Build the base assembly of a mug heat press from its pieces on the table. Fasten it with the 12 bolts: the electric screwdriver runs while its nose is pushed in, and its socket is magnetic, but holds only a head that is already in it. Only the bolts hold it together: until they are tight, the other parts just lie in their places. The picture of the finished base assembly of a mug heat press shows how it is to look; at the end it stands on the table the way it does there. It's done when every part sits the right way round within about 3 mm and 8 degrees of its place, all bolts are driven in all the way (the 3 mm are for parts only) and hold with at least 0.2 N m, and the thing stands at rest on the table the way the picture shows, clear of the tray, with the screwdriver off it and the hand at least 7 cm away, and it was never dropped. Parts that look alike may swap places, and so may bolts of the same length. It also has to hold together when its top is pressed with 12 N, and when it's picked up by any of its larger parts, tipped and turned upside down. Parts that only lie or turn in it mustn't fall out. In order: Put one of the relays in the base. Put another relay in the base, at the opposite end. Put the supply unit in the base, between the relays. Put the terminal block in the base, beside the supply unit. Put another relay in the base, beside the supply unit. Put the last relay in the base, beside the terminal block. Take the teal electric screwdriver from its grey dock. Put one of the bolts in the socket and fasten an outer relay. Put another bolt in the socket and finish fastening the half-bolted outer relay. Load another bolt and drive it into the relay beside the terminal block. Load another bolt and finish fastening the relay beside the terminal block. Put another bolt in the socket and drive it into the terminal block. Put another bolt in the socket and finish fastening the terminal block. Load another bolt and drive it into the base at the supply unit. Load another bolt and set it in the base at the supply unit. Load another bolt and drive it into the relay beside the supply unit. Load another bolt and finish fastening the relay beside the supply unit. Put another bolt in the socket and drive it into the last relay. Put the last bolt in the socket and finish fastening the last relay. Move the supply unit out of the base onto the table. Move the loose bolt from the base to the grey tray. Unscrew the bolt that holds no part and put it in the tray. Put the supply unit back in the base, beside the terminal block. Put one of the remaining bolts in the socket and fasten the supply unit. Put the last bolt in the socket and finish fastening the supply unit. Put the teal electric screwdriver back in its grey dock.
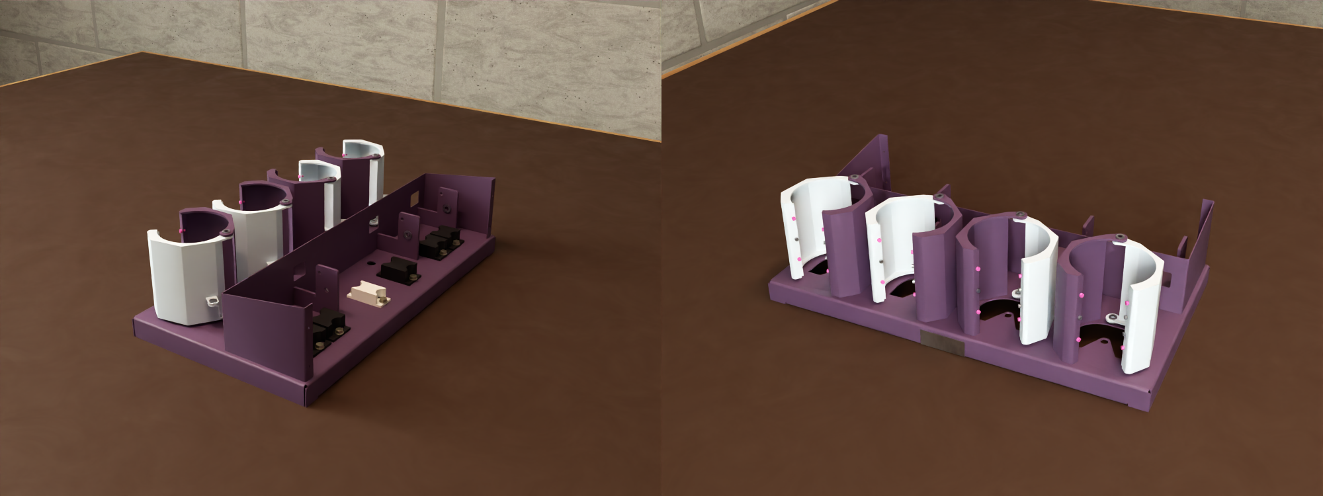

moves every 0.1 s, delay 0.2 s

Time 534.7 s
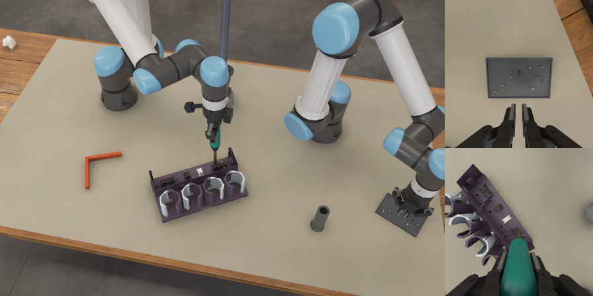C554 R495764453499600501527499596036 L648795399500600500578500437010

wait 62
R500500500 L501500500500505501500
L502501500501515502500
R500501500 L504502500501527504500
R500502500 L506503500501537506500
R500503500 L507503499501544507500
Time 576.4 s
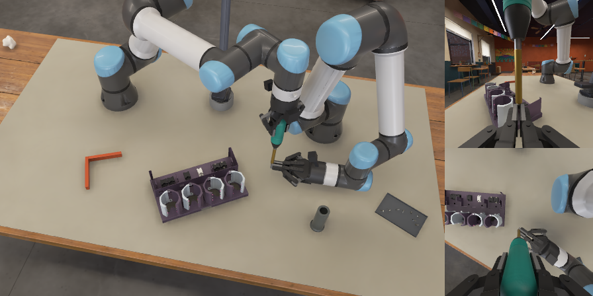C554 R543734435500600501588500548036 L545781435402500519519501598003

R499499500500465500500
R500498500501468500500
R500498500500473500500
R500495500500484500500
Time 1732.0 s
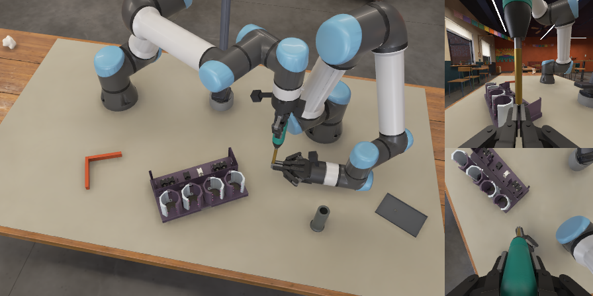C554 R544734435502600499544500590036 L545781435402500519519501598003

R500501499500544500500
R500500500500544500500
R500499501500543500500
R499500501500532500500
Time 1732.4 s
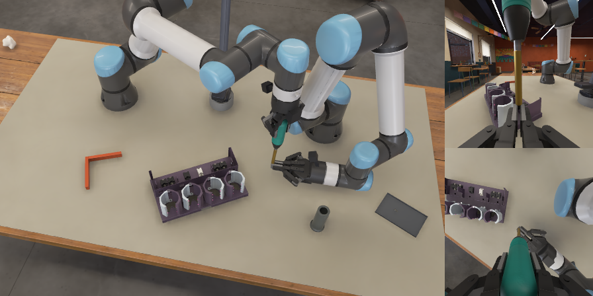C554 R544734435500600499590500545036 L545781435402499519519501598003

R498500500500517500500
R499499500500492500500
R500499499500468501500
R501499500500455501500
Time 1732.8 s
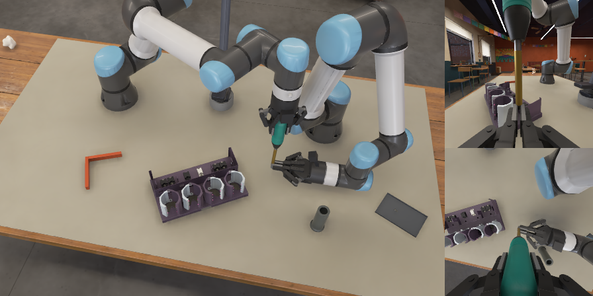C554 R543734435500600499600500509036 L545781435402500519519501598003

R502500500500453500500
R502499501500453500500
R502499502500453500500
R501499501500460499500
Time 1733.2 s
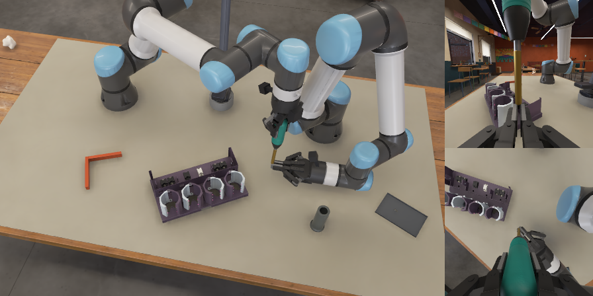C554 R544734435500600499573500568036 L545781435402499519519501598004

R500498501500471499500
R499495500500484500500
R499491500
R500489500
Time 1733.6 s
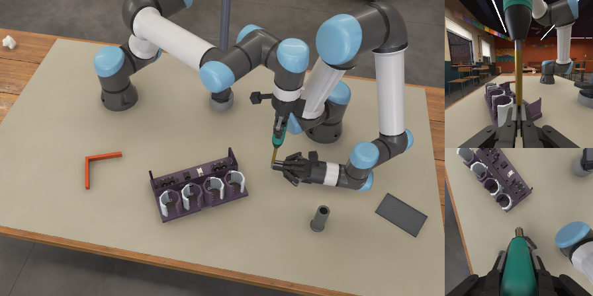C554 R544734435501600500529500596036 L545781435402499519519501598004

R500489500
R500492500
hold
hold
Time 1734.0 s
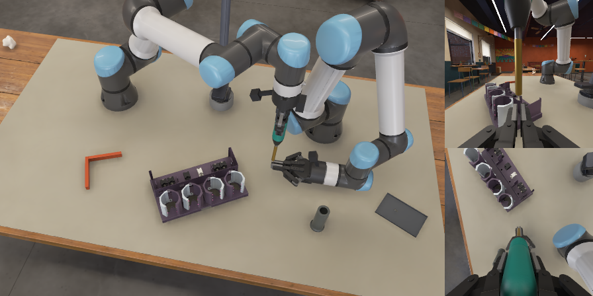C554 R544730435501600500527500596036 L545781435402499519519501598004

hold
hold
hold
hold
hold
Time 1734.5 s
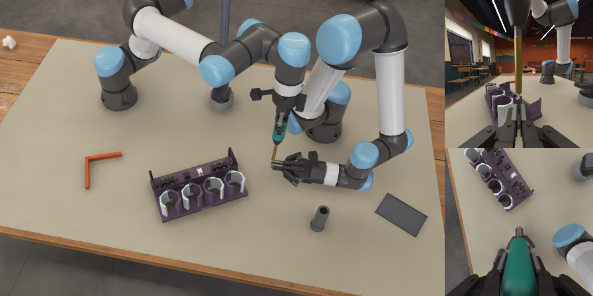C554 R544730435501600500527500596036 L545781435402499519519501598004

hold
hold
hold
hold
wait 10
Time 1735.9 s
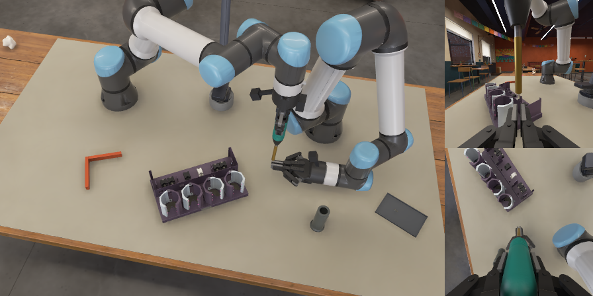C554 R544730435501600500527500596036 L545781435402499519519501598004

hold
hold
hold
hold
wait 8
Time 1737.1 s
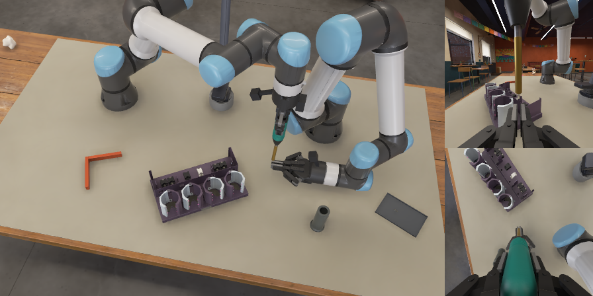C554 R544730435501600500527500596036 L545781435402499519519501598004

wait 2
L500500500500500500506
R493496501 L508500499
R484494502 L520501497500500499500
R470497503 L531503494498500495500
R457505504 L537505492496500491500
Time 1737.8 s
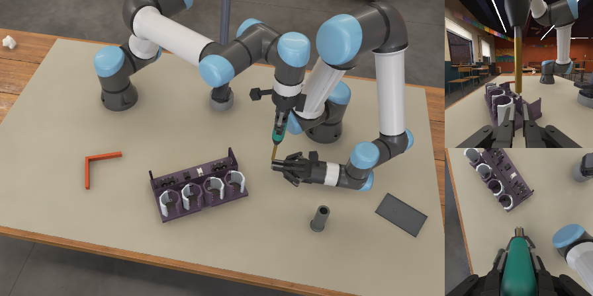C554 R543729435501600500527500596036 L546781435402499519519501598010

R450508506 L543506490493501485500
R448509507 L548509488490501480500
R448508507 L549510487489502477500
R448508507 L550511487489502476500
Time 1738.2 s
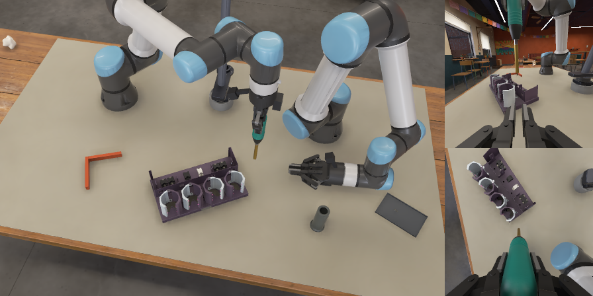C554 R526731437502600500527500596036 L562783432403513518519504598010

R449508507 L550511487489502476500
R448509507 L551510486489503475500
R448509507 L551509486490504475500
R448509507 L551509487491504475500
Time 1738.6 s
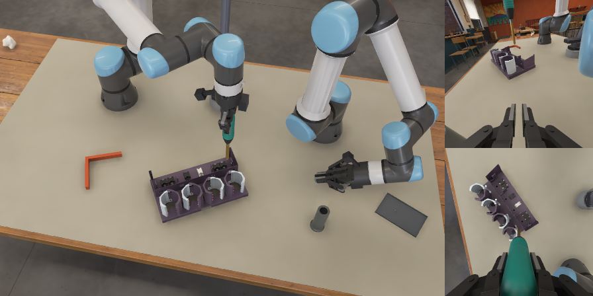C554 R503735440502600500527500596036 L584787426413547515523513596010

R450510507 L552510487491505475500
R454512506 L552509487491505474500
R466519504 L552509487491505474500
R478528502 L552509487491505474500
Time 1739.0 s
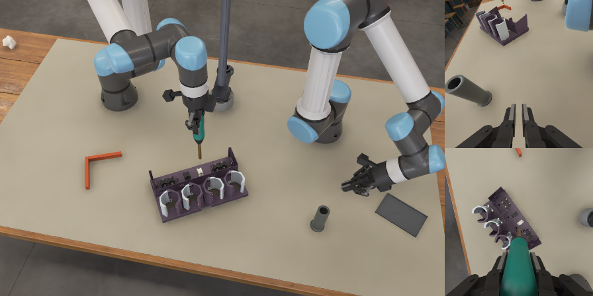C554 R481740444502600500527499596036 L607791420436576510534516592010

R489532500 L552509487493506475500
R497532500500500500500 L552507486493506474500
R500526500 L550508487494506474500
R500518500 L547509488494506476500
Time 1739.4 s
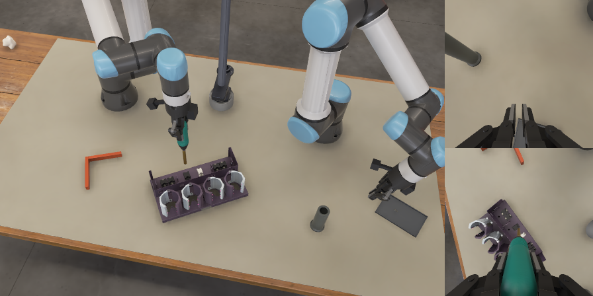C554 R470752445502600500527499596036 L629795415467594504547513587010

R500508500 L537514490495504481500
L525520494497503486500
L513521497499502492500
R500499500 L505516498
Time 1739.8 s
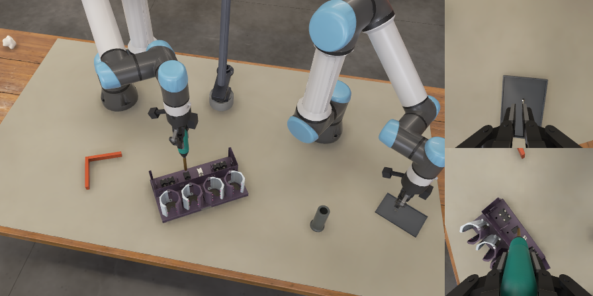C554 R470761445502600500527499596036 L649799409499600497556503583010

L501509499499500498500
hold
L499500500
hold
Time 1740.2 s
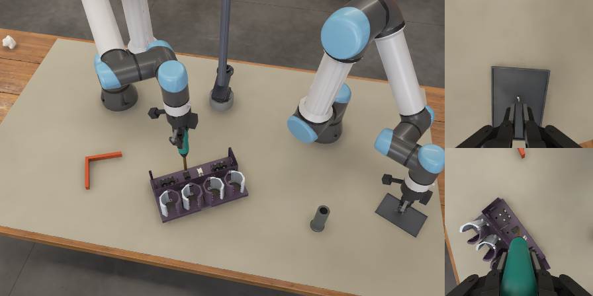C554 R470761445502600500527499596036 L652806409506600496557500582010

L500500500
hold
hold
hold
hold
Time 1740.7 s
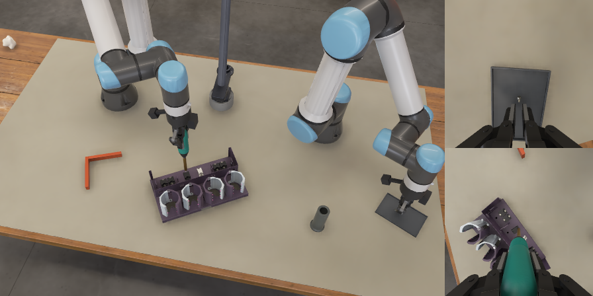C554 R470761445502600500527499596036 L652806409506600496557500582010

hold
hold
hold
hold
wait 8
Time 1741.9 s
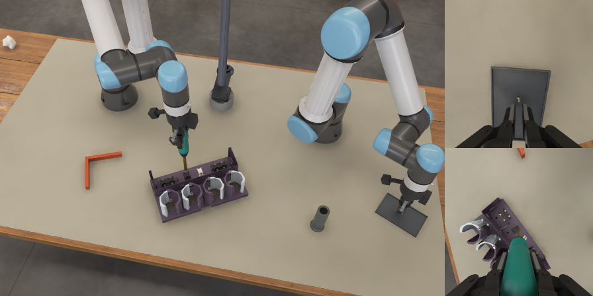C554 R470761445502600500527499596036 L652806409506600496557500582010

hold
hold
hold
hold
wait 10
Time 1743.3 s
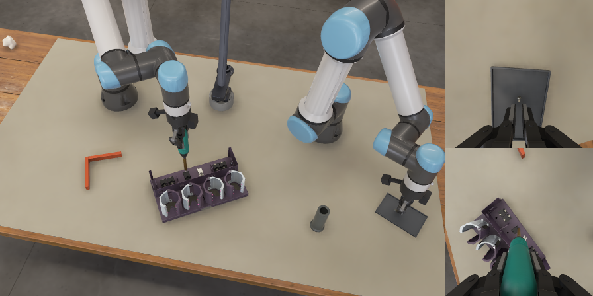C554 R470761445502600500527499596036 L652806409506600496557500582010

hold
hold
hold
hold
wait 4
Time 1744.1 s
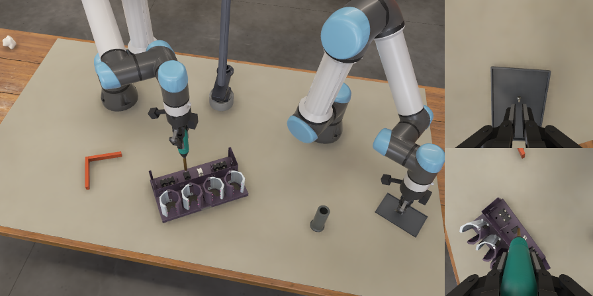C554 R470761445502600500527499596036 L652806409506600496557500582010

hold
hold
hold
hold
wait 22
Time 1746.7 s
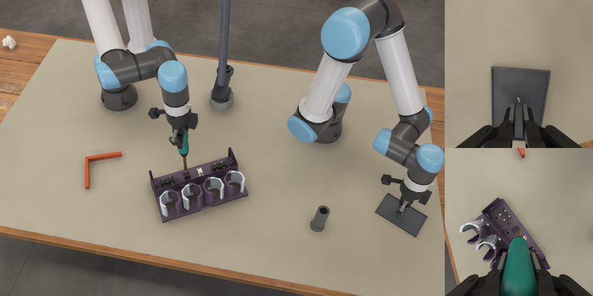C554 R470761445502600500527499596036 L652806409506600496557500582010

hold
hold
hold
hold
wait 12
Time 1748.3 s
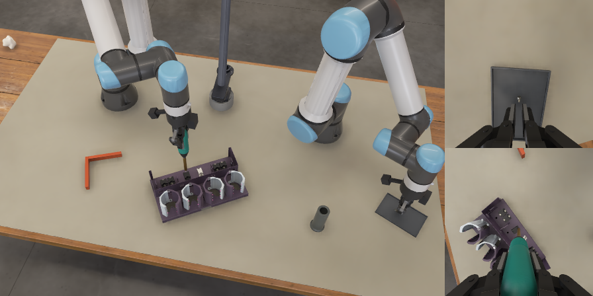C554 R470761445502600500527499596036 L652806409506600496557500582010

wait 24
R500500500 L500501500
R499502500 L500503500500501500500
R499504500 L500506500500502500500
R499504500 L500506501
R500503500 L500505501
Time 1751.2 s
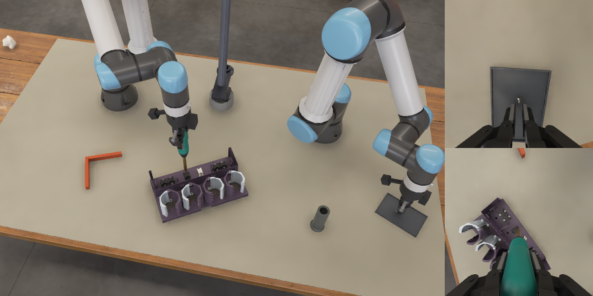C554 R469762445502600500527499596036 L652807409506600495558500581010

R501501500 L500503500
R502500499
R500500498 L500501500
L500501500
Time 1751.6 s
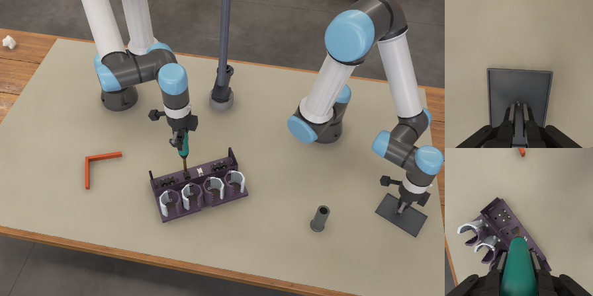C554 R470763445502600500527499596036 L652809409506600495559500581010

R498500500
R498500502
R500500502
R502499501
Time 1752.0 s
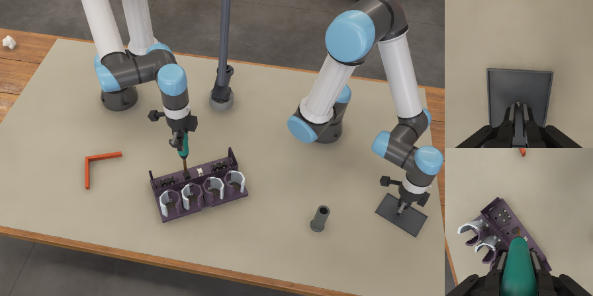C554 R469763444502600500527499596036 L652810409506600495559500581010

R502499499
R501499498
R499499498
R498499500
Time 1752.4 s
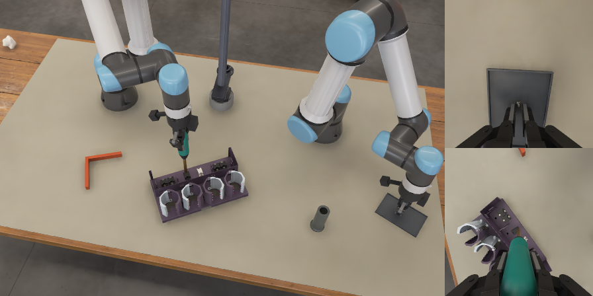C554 R470763444501600500527500596036 L652810409506600495559500581010

hold
R500499502
R502499501
hold
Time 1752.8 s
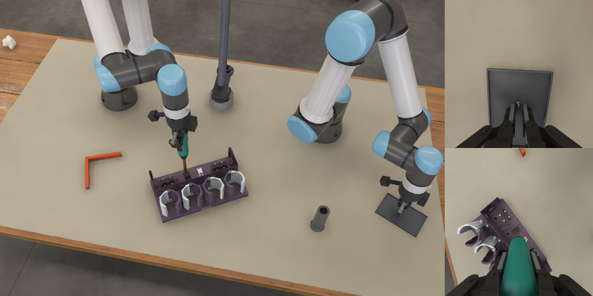C554 R469763444502600500527499596036 L652810409506600495559500581010

R501499499
R500499498
R499500499
hold
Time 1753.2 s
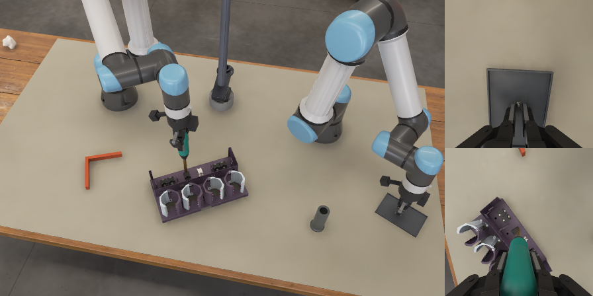C554 R470764444501600500527499596036 L652809409506600495559500581010

R500500501
hold
hold
hold
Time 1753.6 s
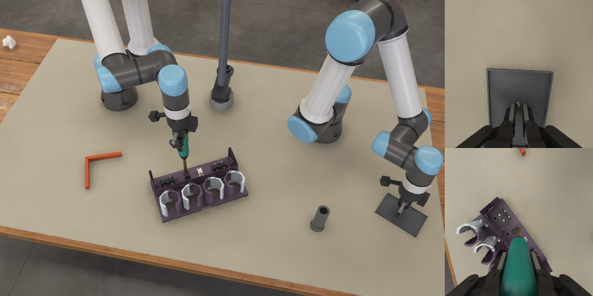C554 R470764444502600500527499596036 L652809409506600495559500581010

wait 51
L500500500500500500490
R500500500
R500502500
R500503500
R500504500
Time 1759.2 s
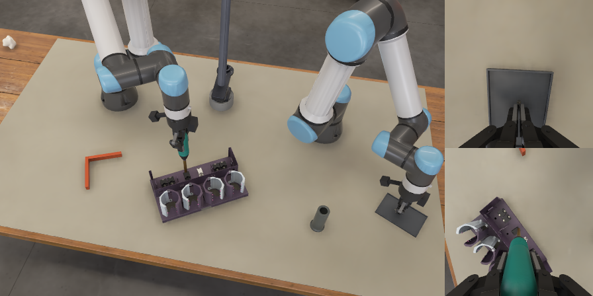C554 R470764444502600500527500596036 L652809409506600495559500581002

R500504500
R501503500
hold
R500503501
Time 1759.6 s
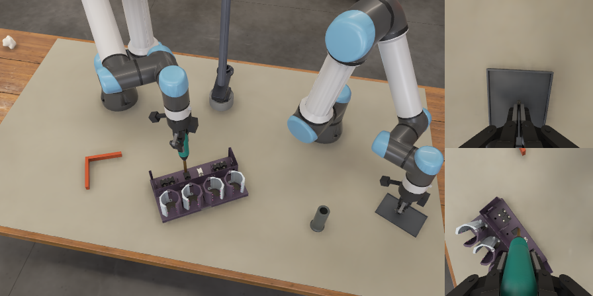C554 R470765444501600500527499596036 L652809409506600495559500581002

hold
R499503501
R499503500
L500500500500500500506
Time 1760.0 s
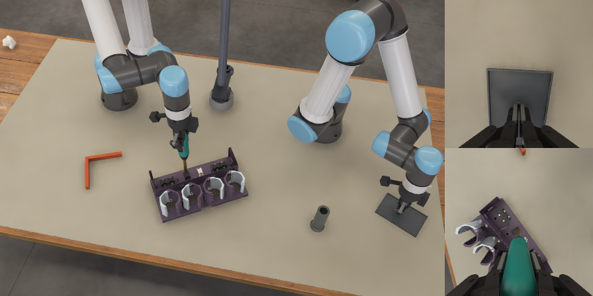C554 R470765444501600500527500596036 L652810409506600495559500581002

R500503499 L500501500
R501503500
L500502500
R501503501
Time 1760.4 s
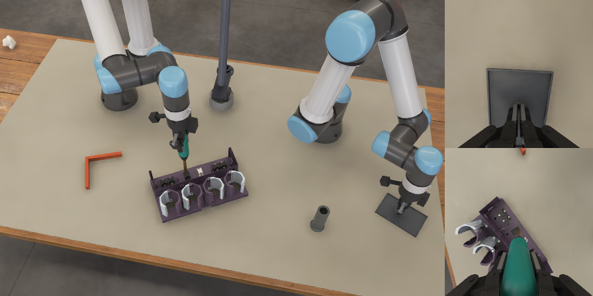C554 R470765444502600501527499596036 L652810409506600495559500581002

R500504501 L500502500
hold
hold
hold
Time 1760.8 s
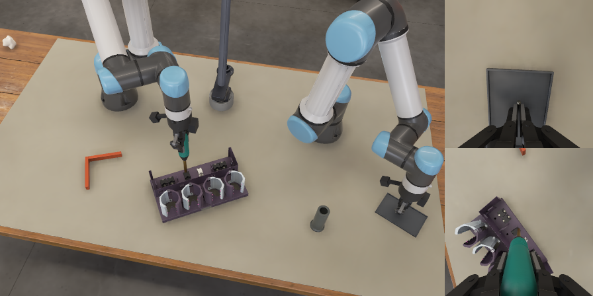C554 R470765444501600500527500596036 L652810409506600495559500581003

hold
hold
hold
hold
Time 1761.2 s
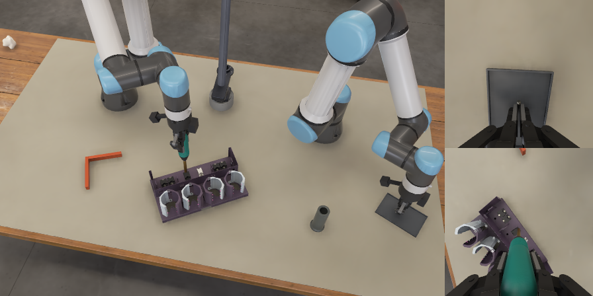C554 R470765444501600500527500596036 L652810409506600495559500581002

hold
hold
hold
hold
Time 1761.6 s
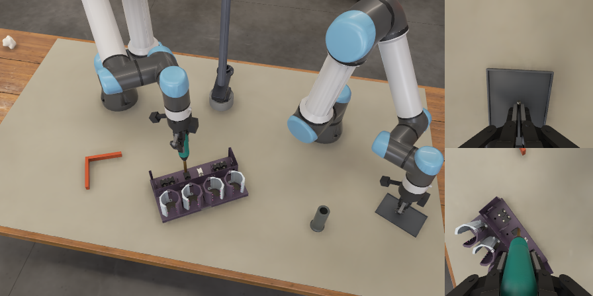C554 R470765444501600500527500596036 L652810409506600495559500581002

hold
hold
hold
hold
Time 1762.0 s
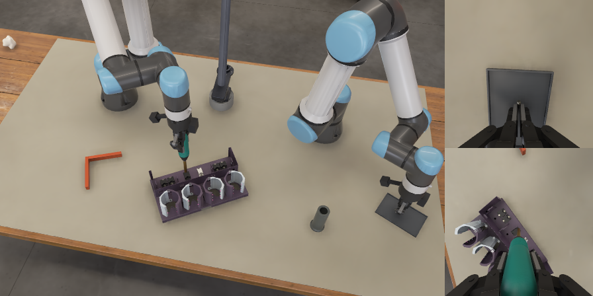C554 R470765444501600500527500596036 L652810409506600495559500581002

hold
hold
hold
hold
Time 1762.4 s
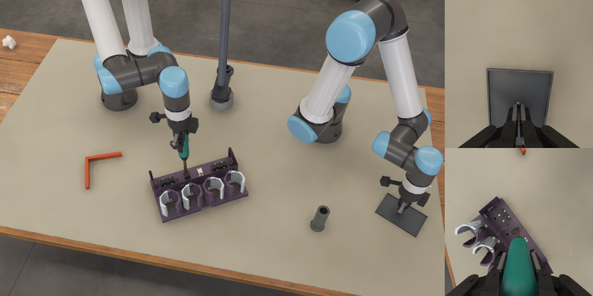C554 R470766444501600500527500596036 L652810409506600495559500581002

hold
hold
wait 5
L500501500500500500490
L500491500
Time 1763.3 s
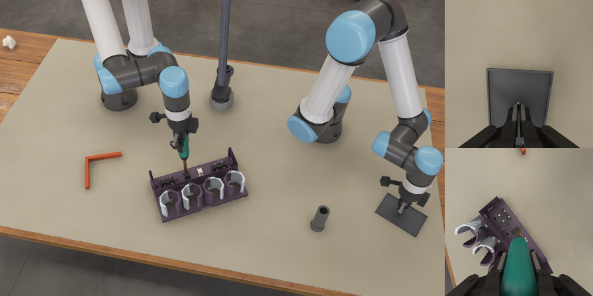C554 R470766444501600500527500596036 L652810409506600495559500581002

L498480500500500501500
L488472503501499505500
R500503500 L476472506503497511500
L462478509504496518500
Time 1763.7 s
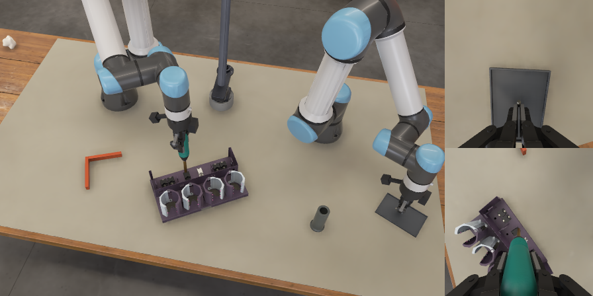C554 R470766444501600500526500597036 L652806409506600495559501581002

L450486512506495524500
R499503501 L445490514507494526500
L443491514507493527500
L444491513508493526500
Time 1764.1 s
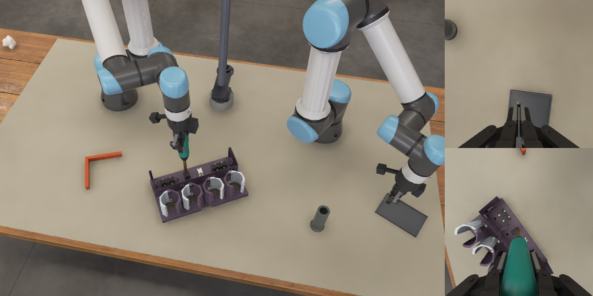C554 R470766444501600500527499596036 L637796412483599500553509584002

R500503500 L443490513509494527500
L444490514509495527500
L445490514509495526500
L445489514510496526500
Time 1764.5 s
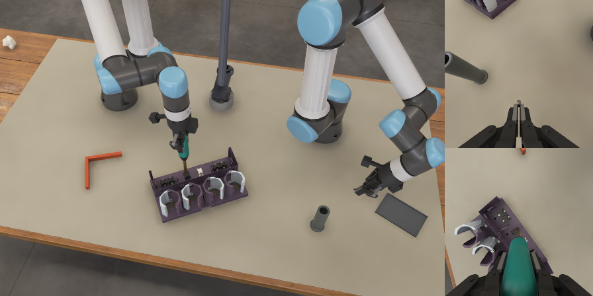C554 R470766444502600500527499596036 L612793419448585507539516591002

R500504501 L444489513511496526500
L445490512511496526500
L446490513511497526500
L447489513512498526500
